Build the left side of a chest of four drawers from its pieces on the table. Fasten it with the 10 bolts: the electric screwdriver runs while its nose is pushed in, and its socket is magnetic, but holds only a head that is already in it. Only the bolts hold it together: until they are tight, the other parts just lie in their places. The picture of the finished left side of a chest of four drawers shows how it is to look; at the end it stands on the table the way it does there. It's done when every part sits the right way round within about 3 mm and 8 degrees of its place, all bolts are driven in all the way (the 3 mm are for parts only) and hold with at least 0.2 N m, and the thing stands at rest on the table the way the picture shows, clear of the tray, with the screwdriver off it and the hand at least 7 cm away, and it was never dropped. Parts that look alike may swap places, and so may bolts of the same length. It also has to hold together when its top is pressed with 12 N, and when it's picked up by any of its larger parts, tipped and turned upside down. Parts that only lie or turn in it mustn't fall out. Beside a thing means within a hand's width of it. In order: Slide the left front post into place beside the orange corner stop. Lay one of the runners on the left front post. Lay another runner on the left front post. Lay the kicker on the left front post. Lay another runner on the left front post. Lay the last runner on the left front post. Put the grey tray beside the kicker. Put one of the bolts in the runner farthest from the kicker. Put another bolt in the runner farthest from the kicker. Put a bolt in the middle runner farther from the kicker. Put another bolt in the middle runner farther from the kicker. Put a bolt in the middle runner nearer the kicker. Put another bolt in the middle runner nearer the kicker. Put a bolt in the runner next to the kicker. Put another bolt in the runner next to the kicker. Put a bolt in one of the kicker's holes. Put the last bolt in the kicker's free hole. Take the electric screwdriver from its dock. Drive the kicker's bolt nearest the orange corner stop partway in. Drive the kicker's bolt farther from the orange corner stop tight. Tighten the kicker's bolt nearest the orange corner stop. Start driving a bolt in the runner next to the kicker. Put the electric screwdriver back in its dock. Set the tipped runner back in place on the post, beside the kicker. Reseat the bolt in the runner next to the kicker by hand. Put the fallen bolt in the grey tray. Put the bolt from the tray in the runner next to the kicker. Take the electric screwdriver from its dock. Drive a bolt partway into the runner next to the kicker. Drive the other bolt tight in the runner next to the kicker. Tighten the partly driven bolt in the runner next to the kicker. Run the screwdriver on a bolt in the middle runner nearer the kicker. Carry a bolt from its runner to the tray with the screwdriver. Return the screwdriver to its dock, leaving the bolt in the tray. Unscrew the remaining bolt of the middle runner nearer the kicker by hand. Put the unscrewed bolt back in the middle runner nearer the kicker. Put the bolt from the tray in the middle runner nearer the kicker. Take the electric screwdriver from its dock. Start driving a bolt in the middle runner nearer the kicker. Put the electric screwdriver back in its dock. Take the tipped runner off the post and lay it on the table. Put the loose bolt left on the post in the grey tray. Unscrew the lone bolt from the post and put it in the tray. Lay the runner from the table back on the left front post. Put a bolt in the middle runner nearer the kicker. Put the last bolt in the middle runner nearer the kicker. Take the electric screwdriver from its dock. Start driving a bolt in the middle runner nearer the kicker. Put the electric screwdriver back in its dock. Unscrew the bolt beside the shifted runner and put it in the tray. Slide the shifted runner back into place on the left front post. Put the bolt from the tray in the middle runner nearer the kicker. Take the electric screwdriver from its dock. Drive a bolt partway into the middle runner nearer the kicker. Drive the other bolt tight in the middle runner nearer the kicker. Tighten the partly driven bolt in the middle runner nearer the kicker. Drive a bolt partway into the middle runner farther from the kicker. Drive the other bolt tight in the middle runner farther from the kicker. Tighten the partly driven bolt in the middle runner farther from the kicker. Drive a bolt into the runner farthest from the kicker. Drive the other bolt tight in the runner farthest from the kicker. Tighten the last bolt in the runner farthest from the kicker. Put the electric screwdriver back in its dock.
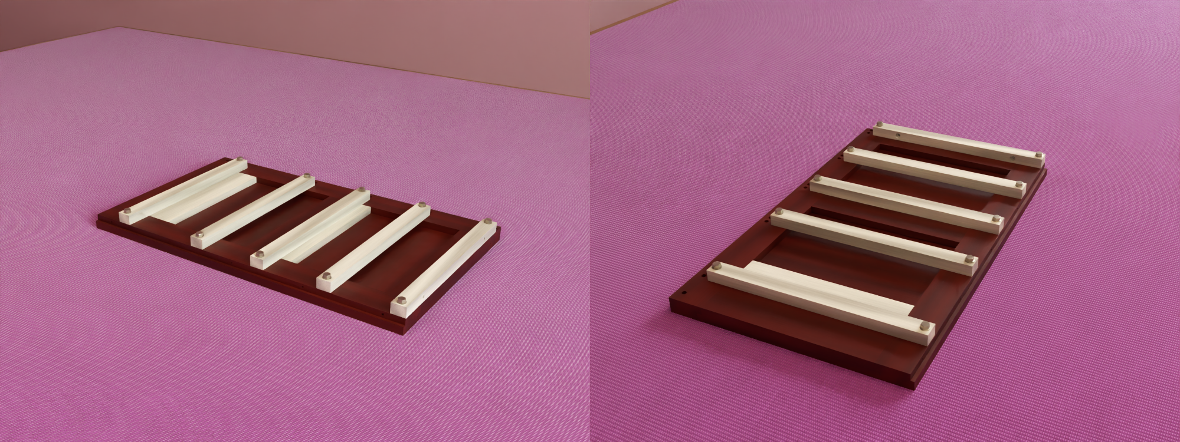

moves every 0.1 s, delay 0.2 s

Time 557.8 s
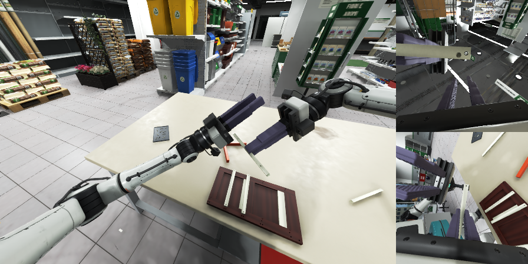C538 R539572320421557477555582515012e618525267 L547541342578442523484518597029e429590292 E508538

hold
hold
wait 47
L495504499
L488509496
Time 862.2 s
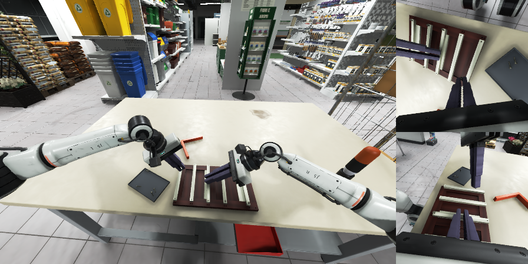C538 R507624326425566505507501600009e605578266 L482617338535592518418540459006e393560289 E504538

L520499506487487496500
L519499506487487497500
L519499506487486497500
L520499506487486497500
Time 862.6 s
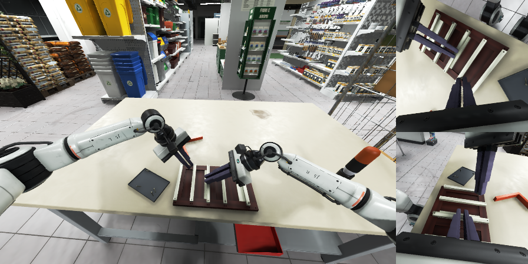C538 R507624326425566505507501600009e605578266 L491617341538592508431534436006e402561294 E504538

L520499507487487498500
L520499507487487499500
L519499506487487499500
L519500506487487499500
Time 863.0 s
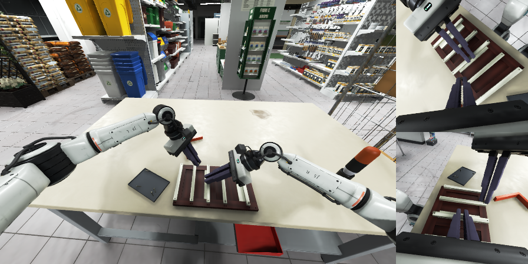C538 R507624326425566505507501600009e605578266 L500616344541591497447521418006e413562299 E504538

L517501506489488499500
L514503504491491500500
L508508502495495500500
L503511502
